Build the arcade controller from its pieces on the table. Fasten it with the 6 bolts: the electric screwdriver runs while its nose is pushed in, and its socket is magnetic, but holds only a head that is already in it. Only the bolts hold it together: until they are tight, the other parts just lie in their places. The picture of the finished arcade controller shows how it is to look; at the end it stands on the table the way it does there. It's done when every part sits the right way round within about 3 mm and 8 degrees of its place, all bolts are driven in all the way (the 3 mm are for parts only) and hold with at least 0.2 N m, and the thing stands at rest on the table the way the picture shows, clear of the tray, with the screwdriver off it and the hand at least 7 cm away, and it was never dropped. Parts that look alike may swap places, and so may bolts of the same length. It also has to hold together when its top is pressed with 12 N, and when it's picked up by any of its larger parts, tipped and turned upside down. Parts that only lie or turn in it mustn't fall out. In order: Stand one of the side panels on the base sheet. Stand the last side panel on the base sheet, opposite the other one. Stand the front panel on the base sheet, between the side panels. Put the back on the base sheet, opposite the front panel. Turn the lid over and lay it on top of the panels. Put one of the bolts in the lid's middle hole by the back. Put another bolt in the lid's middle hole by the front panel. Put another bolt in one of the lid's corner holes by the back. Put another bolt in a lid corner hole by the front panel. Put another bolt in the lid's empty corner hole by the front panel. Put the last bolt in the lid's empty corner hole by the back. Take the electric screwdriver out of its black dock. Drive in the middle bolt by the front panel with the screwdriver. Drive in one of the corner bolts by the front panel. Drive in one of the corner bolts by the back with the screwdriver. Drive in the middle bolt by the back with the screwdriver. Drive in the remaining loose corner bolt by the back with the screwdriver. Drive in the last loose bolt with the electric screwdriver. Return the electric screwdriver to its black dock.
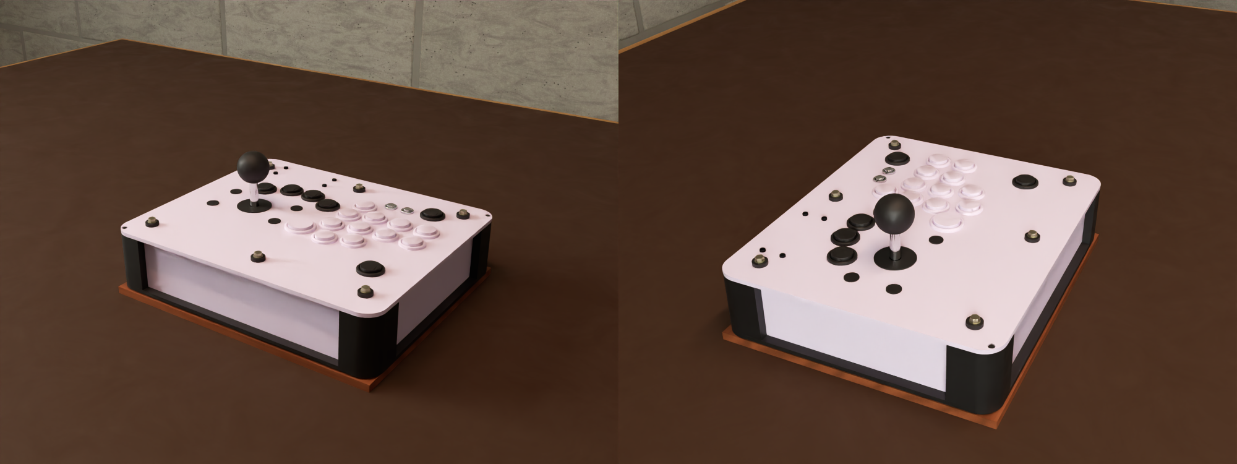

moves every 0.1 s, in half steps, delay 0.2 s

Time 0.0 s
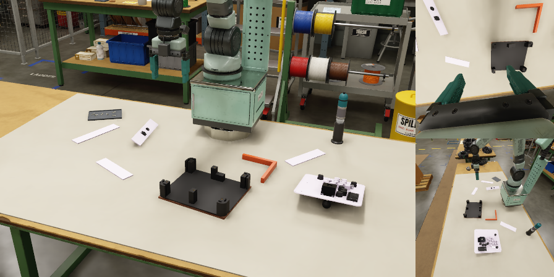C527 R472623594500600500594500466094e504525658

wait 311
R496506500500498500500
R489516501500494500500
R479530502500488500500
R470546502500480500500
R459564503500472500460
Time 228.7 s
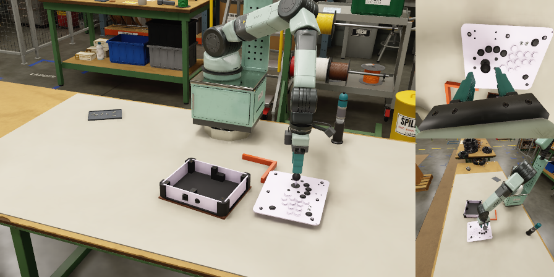C527 R572685562501600504487504401046e574573622

R500500500
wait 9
R500504500
R503512501
R503524501
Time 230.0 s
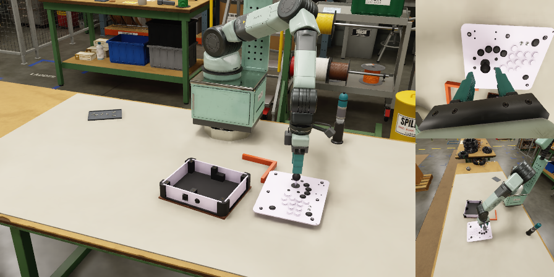C527 R572685562501600504487504401046e573574622

R500536500
R498542501
R499546503
R498542501
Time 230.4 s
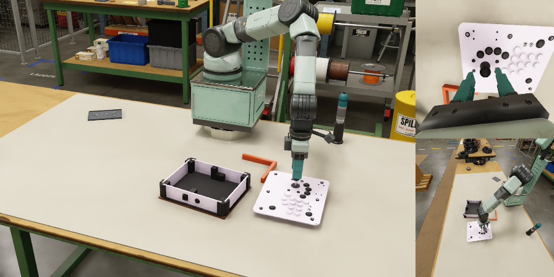C527 R572691562501600504487505401046e574577620

R500534500
R500526500
R501516502
R501510502
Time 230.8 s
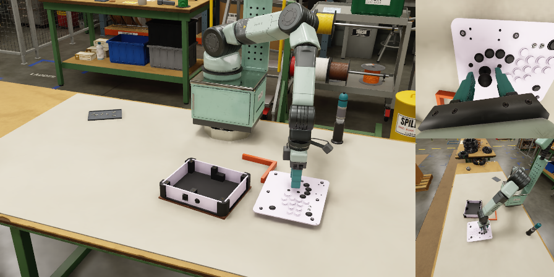C527 R572699562501600504487505401046e574582618

R503506501
hold
R501502502
hold
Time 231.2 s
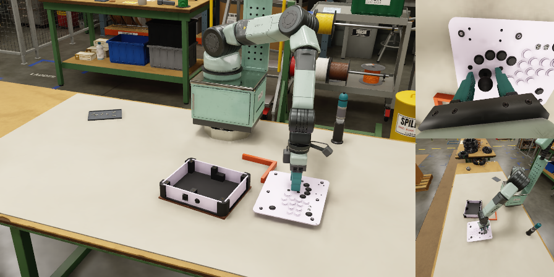C527 R572701562501600504487504401046e574584617

R501502502
hold
hold
hold
hold
hold
hold
R501502502
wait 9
R501502502500500500460
R501502502500500500460
R501502502502500499460
R500502500500500500468
R501502502500500500500
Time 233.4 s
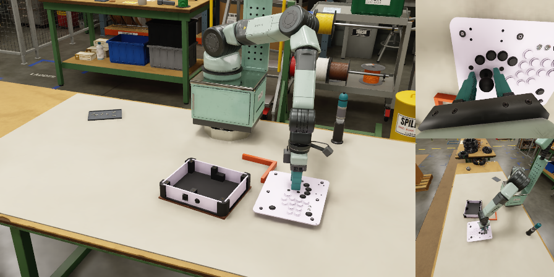C527 R573701563501600504487504401032e574584617

hold
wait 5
R500498500
R498492501
R498480501
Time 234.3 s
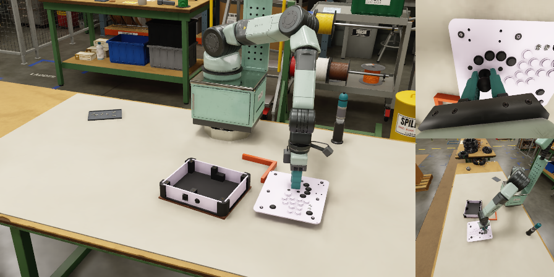C527 R573701563501600505487505401026e574584617

R495464496498504501500
R490446494496510502500
R482438496496516502500
R472436494496524502500
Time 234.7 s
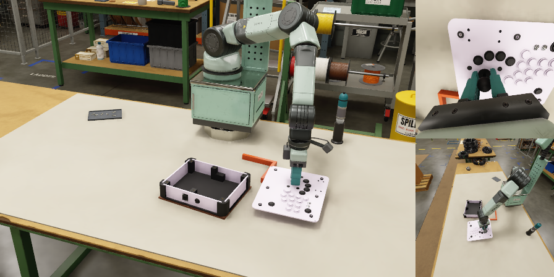C527 R572696563501600506485506401026e574582618

R461442495496530502500
R456444493496534502500e494470514
R453448493497538504500
R453454493497538504500
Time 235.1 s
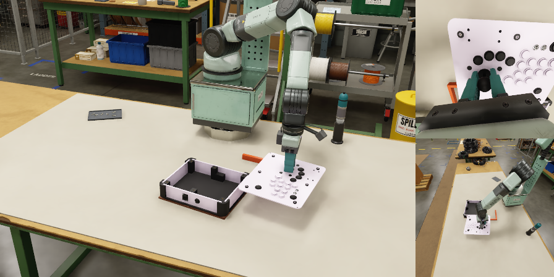C527 R565684562501600504466504406026e572573621

R453462493497538504500
R452466493497538504500
R452470493497538504500
R452474493497536504500
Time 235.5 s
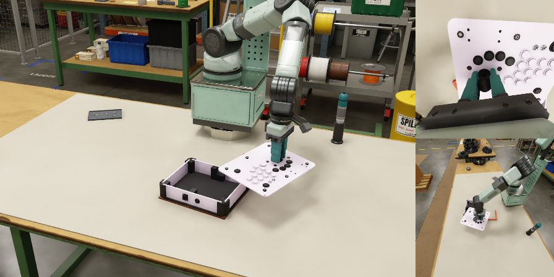C527 R555675561500600504440503420026e570568623

R450476494497538504500
R450480494497538504500
R453486495497536504500
R448490495498538505500
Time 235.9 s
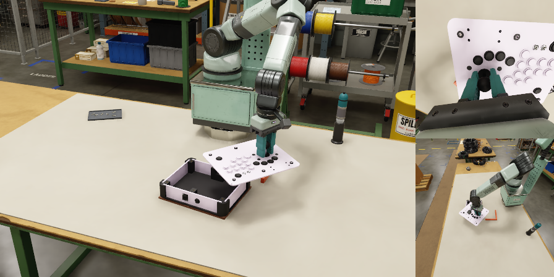C527 R545670560500600503420502440026e568566622

R448494495498538505500
R450498494498538505500
R453504495498538505500
R453508495498538505500
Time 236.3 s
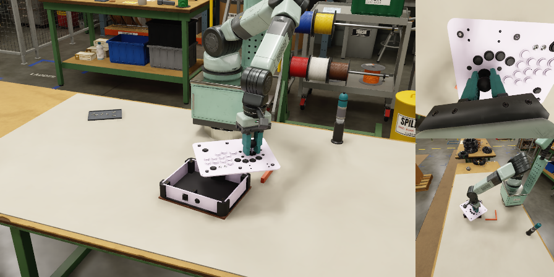C527 R534669559499600502406500465026e565567620

R455514496498536505500
R454518494498536505500e495530478
R456520493498536505500
R459524494498536505500
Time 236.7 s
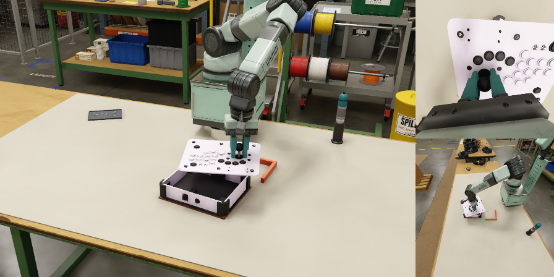C527 R524672558497600502400497493026e563570616

R460530496498534505500
R467534497500526504500
R477534498500518504500
R485532501499510503500
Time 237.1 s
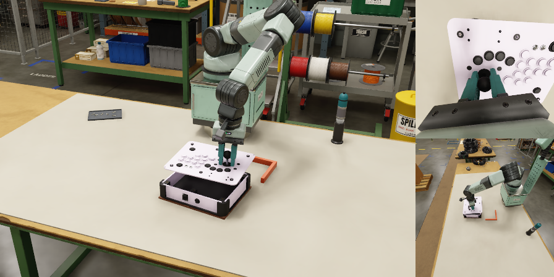C527 R515679556496600502402495519026e561576611

R492524502501506502500
hold
R500500500
hold
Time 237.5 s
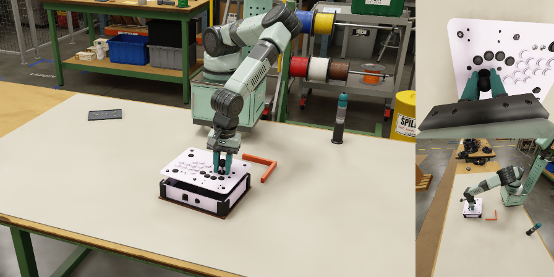C527 R513686557495600503404495527026e559581607

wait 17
R497500499
R495506498500500500500
R495514498
R497518499500500500500
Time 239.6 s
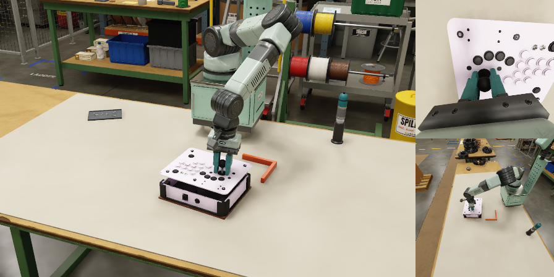C527 R513686556495600503404495526026e559582607

R500518500
R498516501
R498510501
R498506501
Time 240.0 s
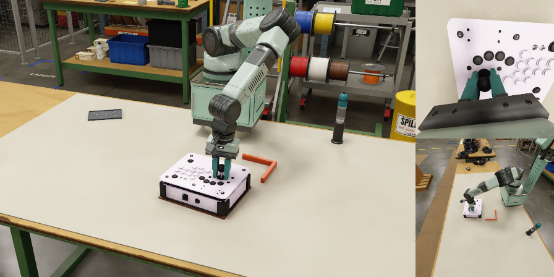C527 R512690556497600502404496526026e557584605

R500502500
R498500501e504508500
R497500499
hold
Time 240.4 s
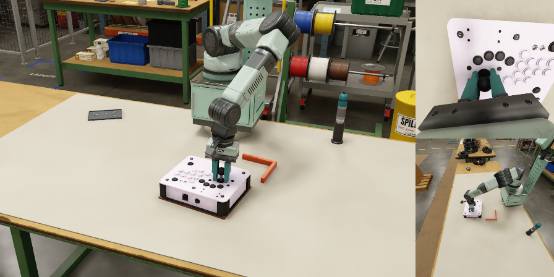C527 R512692556497600502404496526026e557585604

R500498500499498503500
R500498500
R503500501501500502500
hold
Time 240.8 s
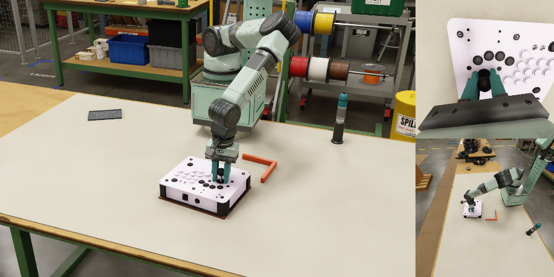C527 R512693556497600502404496526026e558586604

R499500503501502502500
hold
R499500503
R499500503501500502500
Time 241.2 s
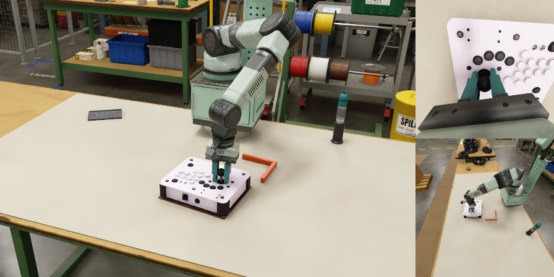C527 R512693556496600502404496526026e558586604

hold
R499500503
hold
hold
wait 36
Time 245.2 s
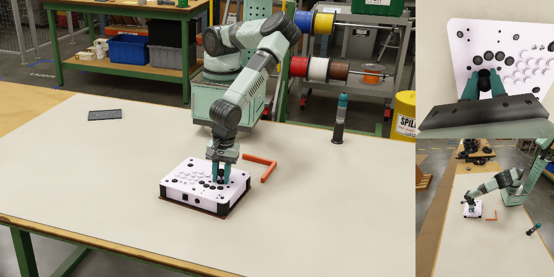C527 R512694556496600502404495526026e558587604

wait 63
R498500501
hold
R498504501499500498514
R499504503499500498506
hold
hold
hold
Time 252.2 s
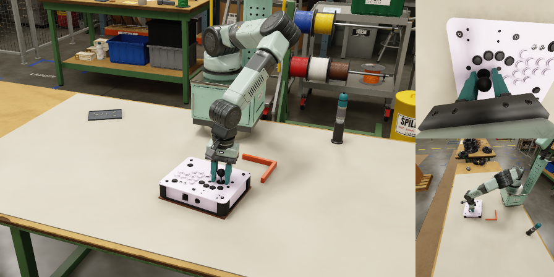C527 R512694556496600502404496526039e558587604

hold
R498500501
R498496501
R498490501500500500518
R501476497
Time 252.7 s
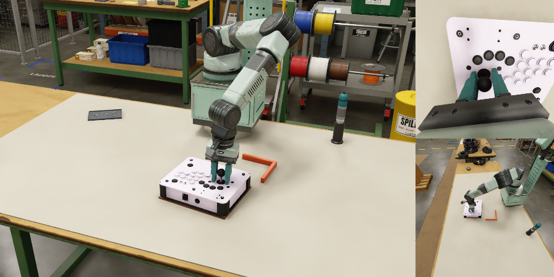C527 R512694556497600502404496526032e558586604

R503462496
R502448499
R496442505e507468519
R482438514498500501500
